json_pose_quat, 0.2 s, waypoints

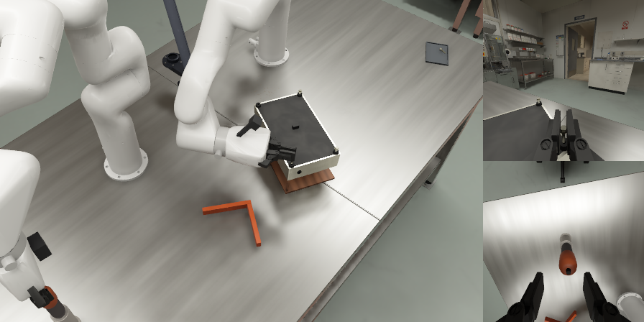R 340 -718 246, 0 0 -100, -99 16 0, 55. L 449 -97 159, 87 49 0, 49 -87 0, 8. Camera 857 -725 1065, -41 46 -79, 74 67 0
{"right": {"position": [0.340, -0.718, 0.246], "rotation": [0.003, -0.647, 0.763, 0.000], "gripper": 0.055}, "left": {"position": [0.449, -0.097, 0.159], "rotation": [0.177, -0.686, -0.178, -0.683], "gripper": 0.008}}

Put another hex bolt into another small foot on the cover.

{"left": {"position": [0.449, -0.097, 0.157], "rotation": [0.178, -0.686, -0.178, -0.683], "gripper": 0.000}}
